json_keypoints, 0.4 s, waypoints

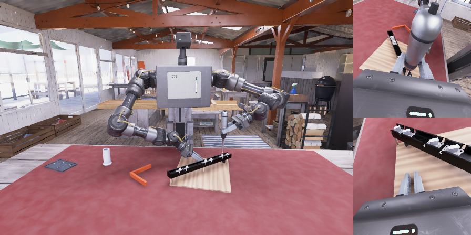R 349 65 21, 21 79 -58, 97 -25 0, 11. L 409 171 215, -8 -88 -47, -100 9 0, 35. Base. Camera 1359 -188 527, -96 11 -24, 11 99 0
{"right": {"points": [324.7, -29.2, 90.8, 334.6, 69.1, 20.9, 364.1, 61.4, 20.9]}, "left": {"points": [417.9, 276.4, 271.7, 381.1, 173.3, 215.1, 436.3, 168.5, 215.1]}, "base": [0.0, 0.0, 0.000]}

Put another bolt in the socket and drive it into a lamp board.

{"right": {"points": [324.8, -29.3, 88.6, 334.7, 68.4, 17.9, 364.3, 60.6, 17.9]}, "left": {"points": [418.6, 278.3, 264.3, 398.1, 172.8, 209.9, 418.5, 171.0, 209.5]}, "base": [0.1, 0.1, 0.000]}
